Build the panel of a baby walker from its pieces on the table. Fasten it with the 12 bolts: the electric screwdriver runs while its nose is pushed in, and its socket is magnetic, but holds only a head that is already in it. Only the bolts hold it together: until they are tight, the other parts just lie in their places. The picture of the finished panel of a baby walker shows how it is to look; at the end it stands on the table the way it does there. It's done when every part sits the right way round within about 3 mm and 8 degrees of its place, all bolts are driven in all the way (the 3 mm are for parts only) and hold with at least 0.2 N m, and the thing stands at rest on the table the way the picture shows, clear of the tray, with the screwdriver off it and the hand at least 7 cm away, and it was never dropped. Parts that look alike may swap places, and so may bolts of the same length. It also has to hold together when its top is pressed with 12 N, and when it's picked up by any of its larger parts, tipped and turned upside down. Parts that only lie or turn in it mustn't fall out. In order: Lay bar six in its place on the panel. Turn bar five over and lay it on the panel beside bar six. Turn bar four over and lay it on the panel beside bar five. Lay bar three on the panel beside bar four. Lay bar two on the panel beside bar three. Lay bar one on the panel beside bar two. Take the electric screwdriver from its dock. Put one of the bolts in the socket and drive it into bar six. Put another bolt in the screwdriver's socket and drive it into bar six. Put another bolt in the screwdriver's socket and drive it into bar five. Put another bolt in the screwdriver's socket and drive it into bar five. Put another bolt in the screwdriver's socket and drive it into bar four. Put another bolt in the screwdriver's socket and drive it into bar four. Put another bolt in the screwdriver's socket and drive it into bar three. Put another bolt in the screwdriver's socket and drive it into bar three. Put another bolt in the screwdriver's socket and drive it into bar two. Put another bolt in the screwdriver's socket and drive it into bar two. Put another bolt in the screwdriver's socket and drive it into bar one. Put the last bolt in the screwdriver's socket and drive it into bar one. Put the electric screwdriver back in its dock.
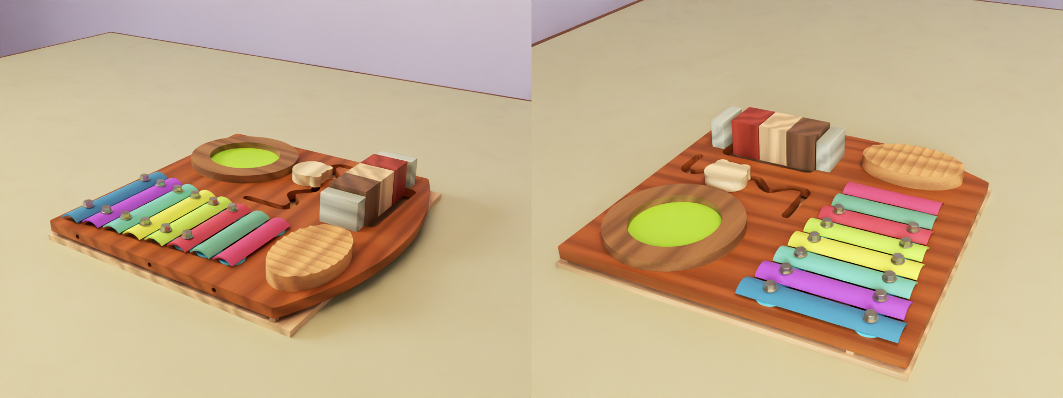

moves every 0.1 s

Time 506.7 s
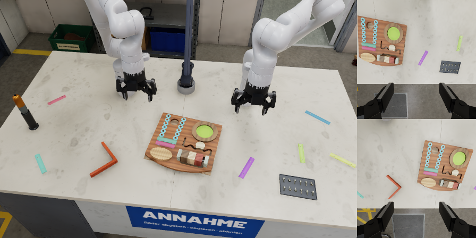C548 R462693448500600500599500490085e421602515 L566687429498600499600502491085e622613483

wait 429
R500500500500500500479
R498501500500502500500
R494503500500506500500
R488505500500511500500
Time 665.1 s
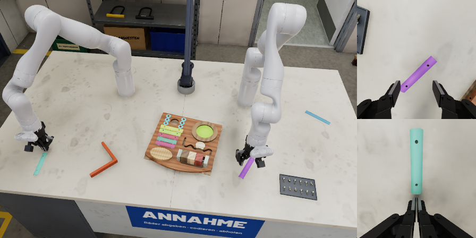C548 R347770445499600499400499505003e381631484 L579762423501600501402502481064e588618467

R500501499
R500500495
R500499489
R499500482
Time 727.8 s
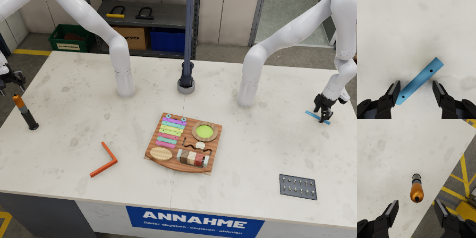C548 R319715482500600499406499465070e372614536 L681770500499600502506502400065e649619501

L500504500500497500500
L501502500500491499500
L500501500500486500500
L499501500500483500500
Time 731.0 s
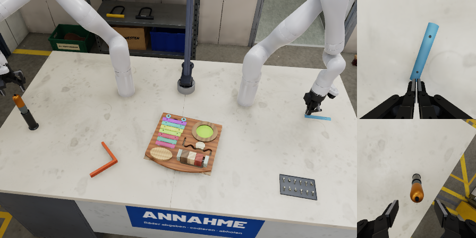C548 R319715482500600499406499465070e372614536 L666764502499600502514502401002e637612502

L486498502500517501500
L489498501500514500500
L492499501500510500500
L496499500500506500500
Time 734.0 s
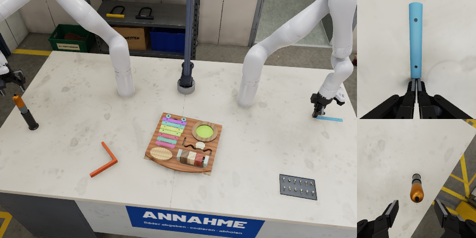C548 R319715482500600499406499465070e372614536 L678769501499600502485502401001e646617503

L528501496
L529501495
L530500495
L528500495
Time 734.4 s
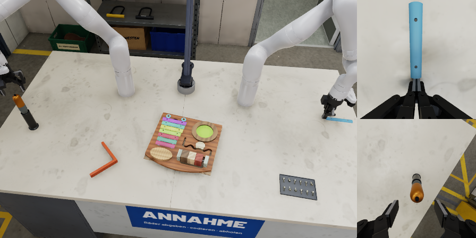C548 R319715482500600499406499465070e372614536 L690769499499600502485502401000e651620502

L528499495
L524500496
L520500497
L514501498
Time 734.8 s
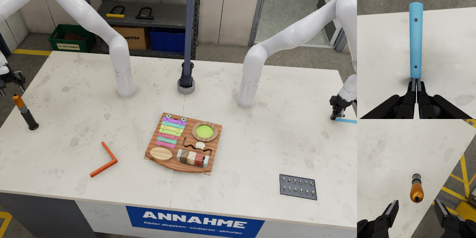C548 R319715482500600499406499465070e372614536 L700769497499600502485502401002e655624500

L511500498500500500497
L510500498500500500504
L506500499
L502500500
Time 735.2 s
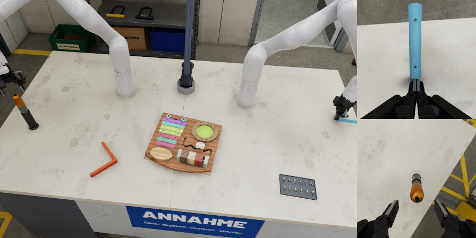C548 R319715482500600499406499465070e372614536 L703769497499600502485502401003e657626500

L499495500
L499491500500500499531
L506490498
L516493497
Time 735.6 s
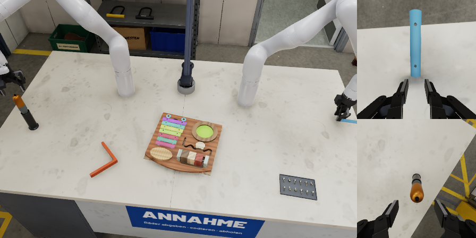C548 R319715482500600499406499465070e372614536 L705766496500600502485502401033e655624500

L530496495
L539499495
L543501494
L544500493
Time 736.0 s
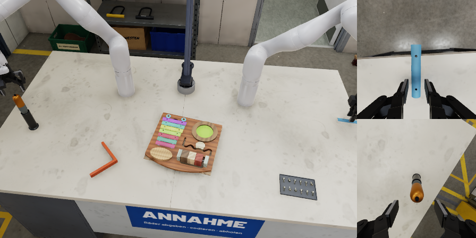C548 R319715482500600499406499465070e372614536 L721765494500600503485503401033e662630499

L542501492
L539501494
L529501496
L518500497
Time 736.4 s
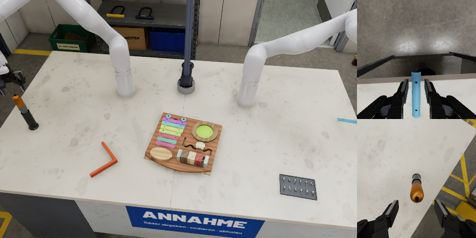C548 R319715482500600499406499465070e372614536 L735765492499600503485503401033e670640498

L509500498499500500500
hold
hold
hold
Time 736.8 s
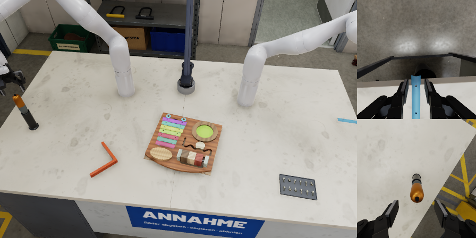C548 R319715482500600499406499465070e372614536 L736765492499600502485502401033e672642499

hold
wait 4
L500503500500500501500
L500506501501500503500
L500511502501500504500
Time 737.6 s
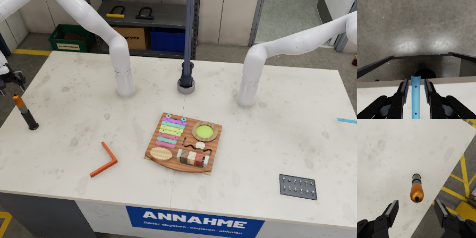C548 R319715482500600499406499465070e372614536 L736766492497600502485502401033e673643498

L500512501501500503500
L500512501
L499510499
L499507500
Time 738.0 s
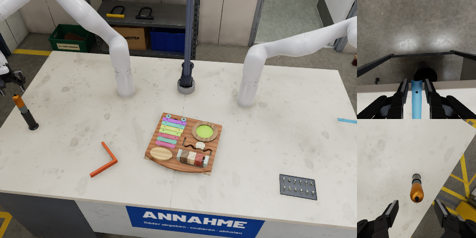C548 R319715482500600499406499465070e372614536 L736771492495600503485503401033e675647498

hold
hold
L500500500500500500485
hold
hold
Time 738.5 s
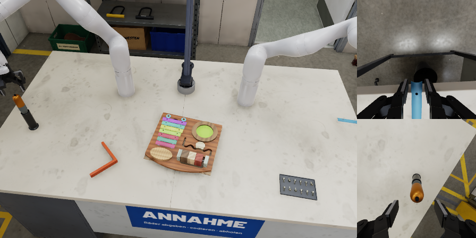C548 R319715482500600499406499465070e372614536 L736772492495600503485502401030e675647498

hold
hold
L500497500
L500493500
L498487500
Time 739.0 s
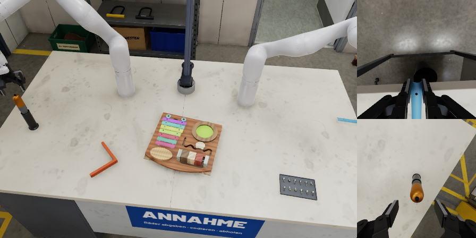C548 R319715482500600499406499465070e372614536 L736771492495600503485502401021e675647498

L494485501
L485484501
L476485502500500501500
L476487502
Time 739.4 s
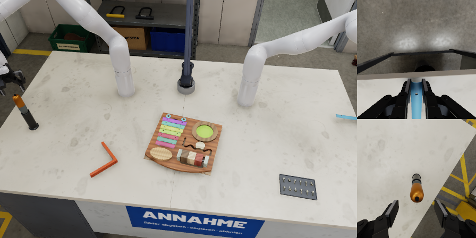C548 R319715482499600499406499465070e372614536 L730764492495600503485502401021e670639498

L482491503
L490495501
hold
hold
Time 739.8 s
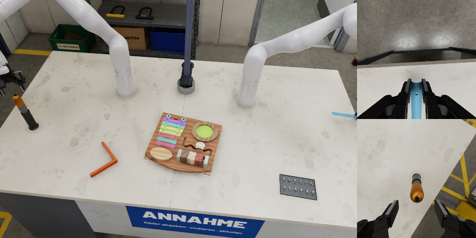C548 R319715482499600499406499465070e372614536 L725761493495600503485502401021e666635499

hold
hold
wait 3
L500497500
L500490500
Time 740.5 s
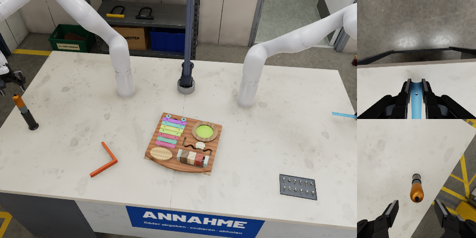C548 R319715482500600499406499465070e372614536 L725761493494600503485502401021e666635499

L494485495500503500500
L483484486500508500500
L470489477500513500500
L463494472500517500500
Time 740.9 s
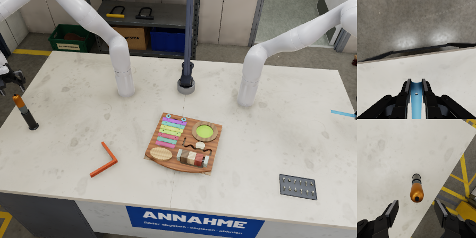C548 R319715482499600499406499465070e372614536 L721756489494600503478502403021e660629498

L458498471500518500500
L454500470500518500500
L454498473500518500500
L452499475499518500500
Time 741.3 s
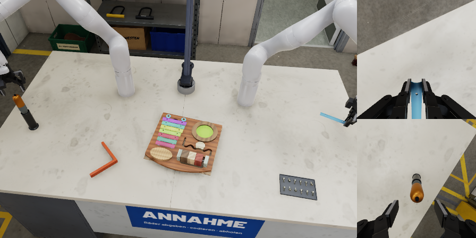C548 R319715482499600499406499465070e372614536 L700755475496600504450502413021e649622493

L451498479499518500500
L450498480500518500500
L450498481500517500500
L450499483500517501500
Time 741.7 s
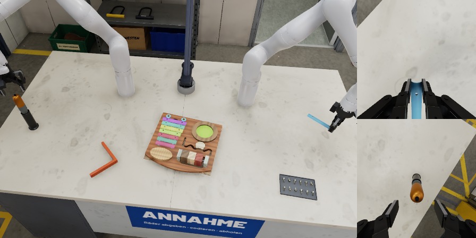C548 R319715482499600499406499465070e372614536 L679754466498600505429502429021e638616492

L450499485500517501500
L449499486500517500500
L448499489500517500500
L448500490500517500500
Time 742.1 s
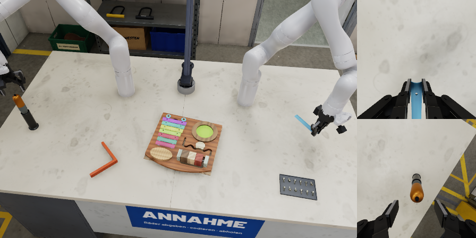C548 R319715482499600499406499465070e372614536 L658754460499600505414501449021e627611491

L448500492499517501500
L447499494499517501500
L447499497500517500500
L446499498500518500500
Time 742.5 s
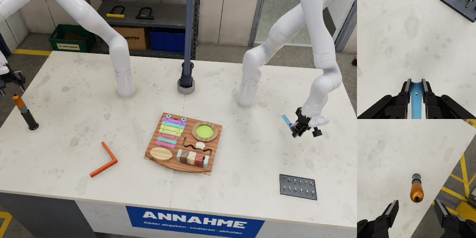C548 R319715482499600499406499465070e372614536 L635754457500600504404501472021e617608491

L447500500500518500500
L447499501499518500500
L447499503500518501500
L447499504500518501500
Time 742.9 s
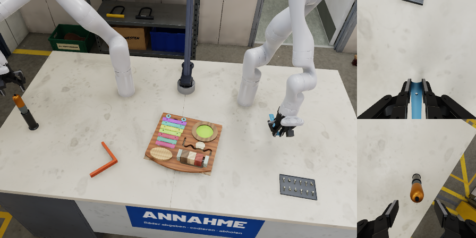C548 R319715482499600499406499465070e372614536 L613754457501600504400501499021e607605492

L449499505500519500500
L449499507499519500500
L450499507499518501500
L451499508500518501500
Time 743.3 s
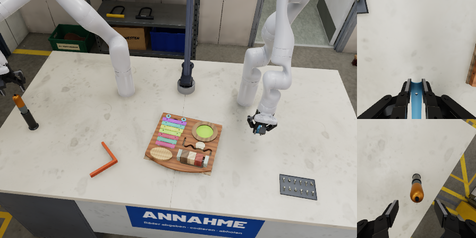C548 R319715482499600499406499465070e372614536 L591754460502600503403501526021e598604493

L452499508500518501500
L453499510500519500500
L454499510500519501500
L454499511500518501500
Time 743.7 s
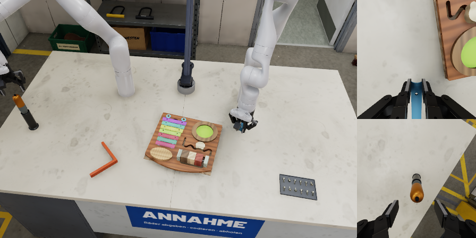C548 R319715482499600499406499465070e372614536 L570753463502600502414501552021e589604493

L455499511499518501500
L454499511499519501500e482502497
L455499512500519501500
L455499513500518500500
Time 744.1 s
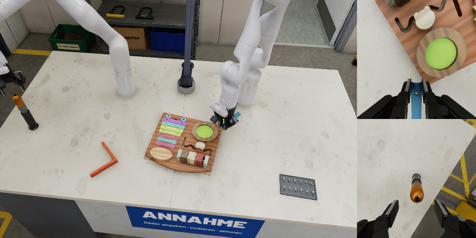C548 R319715482499600499406499465070e372614536 L553753467502600501429501570021e581605492

L456499513500518500500
L455499514500519501500
L456499515500518501500
L456499516499518501500
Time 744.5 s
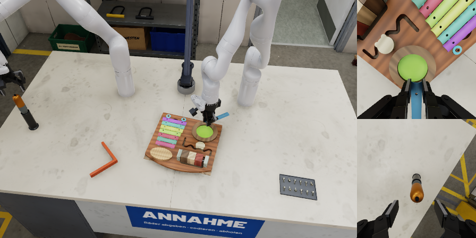C548 R319715482499600499406499465070e372614536 L532752474501600500454501589021e572607490

L456499517499518500500
L454499518500519501500
L454499518500519501500
L454500519500518500500
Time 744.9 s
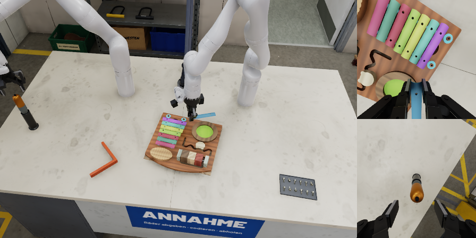C548 R319715482499600499406499465070e372614536 L512752481500600499479501598021e561610489

L454499520499518500500
L455499521499518501500
L456499522500519501500
L456500522500518501500
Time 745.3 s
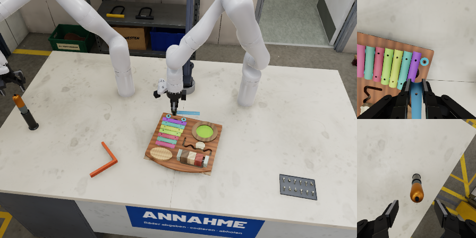C548 R319715482499600499406499465070e372613536 L493752490500600498506502600021e549616488

L460504520500516501500
L469511517500513500500
L482517511500508500500
L491517505
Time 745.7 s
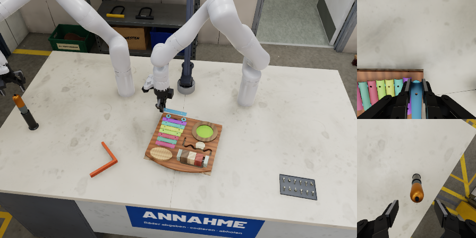C548 R319715482499600499406499465070e372614536 L480756498499600499525502597021e537622488

L498513500
hold
hold
hold
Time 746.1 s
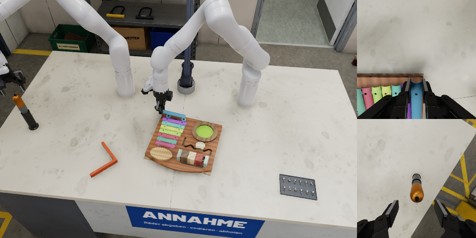C548 R319715482499600499406499465070e372614536 L479759498499600498526502597021e535624488

hold
hold
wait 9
L500501500
L500504500499501500500e498503498
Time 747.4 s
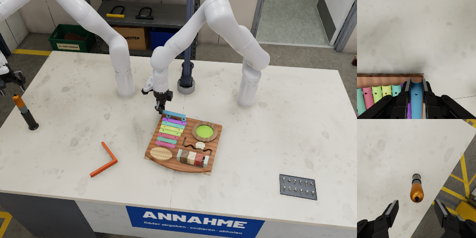C548 R319715482500600499406499465070e372614536 L479759498499600498526502597021e536624488

L501508500
L500510500499500501500
L499508500
L500506500
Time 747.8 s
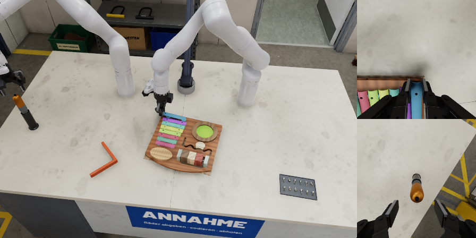C548 R319715482500600499406499465070e372614536 L479763498498600497526503597021e534625487

L500505499499500500505
hold
hold
hold
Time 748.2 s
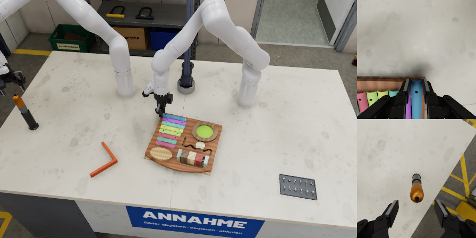C548 R319715482500600499406499465070e372614536 L479764497498600496526504596026e533626488

hold
L496500502
L491499503
L488499504
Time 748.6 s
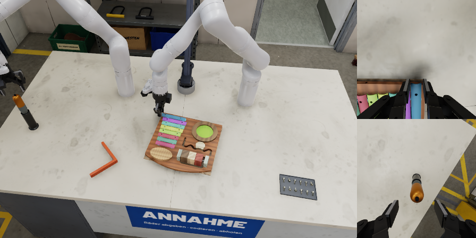C548 R319715482500600499406499465070e372614536 L477764498498600496526504596026e532626488

L488499503
L493500503
L497500501
L499500500
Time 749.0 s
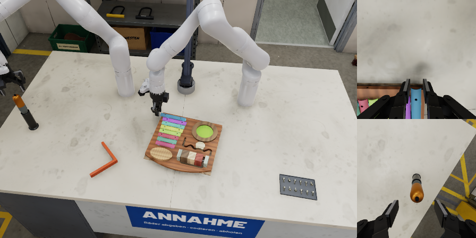C548 R319715482499600499406499465070e372614536 L474763499498600496526504597026e530628489

L499500500500500500483
L500500500
hold
hold
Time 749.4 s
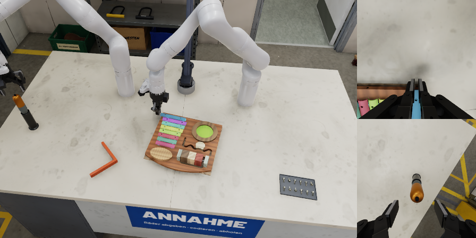C548 R319715482500600499406499465070e372614536 L474764499498600496526504597009e530628489

hold
L504499499
L508500498
L509500497
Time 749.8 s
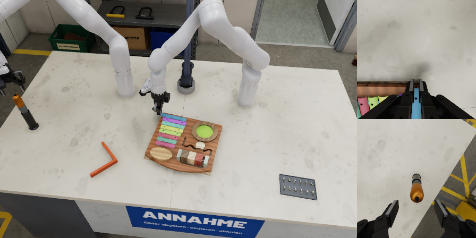C548 R319715482500600499406499465070e372614536 L476764499498600496526504596008e531627489

L509500497
L507500497
L505501498
L502500499
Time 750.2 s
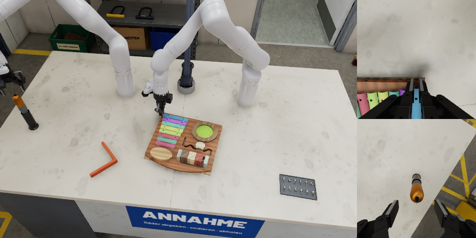C548 R319715482500600499406499465070e372614536 L479764498498600496526504596008e532626488

L501499500500500500532
L499497501
L497494501
L497488501
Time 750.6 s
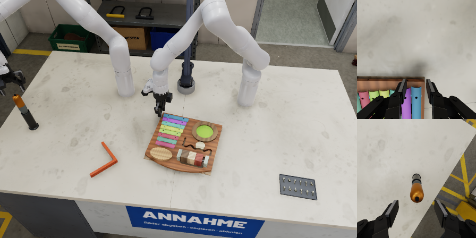C548 R319715482500600499406499465070e372614536 L478762498498600496526504596040e533625488

L498484500
L499485500
L500489500
hold
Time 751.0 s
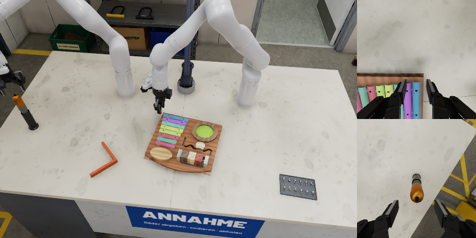C548 R319715482500600499406499465070e372614536 L478756498498600496526504596040e536623489

hold
hold
L500500500
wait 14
L500497500500500500468
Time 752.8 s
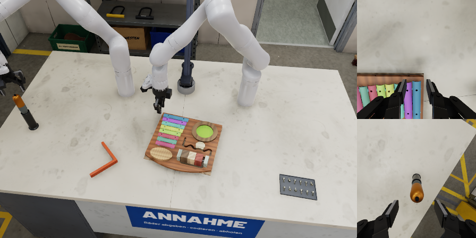C548 R319715482500600499406499465070e372614536 L478756498498600496526504596040e536623489

L501491499
L508489494500497501500
L521493486500493501500
L534498479500489501500
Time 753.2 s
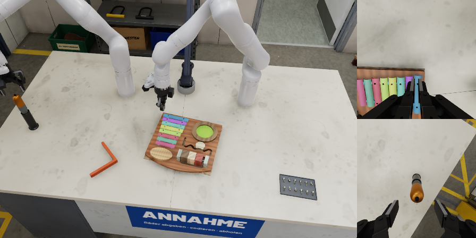C548 R319715482500600499406499465070e372614536 L482753495498600496521504598007e541619489

L540500474500487501500
L543501472499487501500
L544502471499486501500
L544501472500486502500
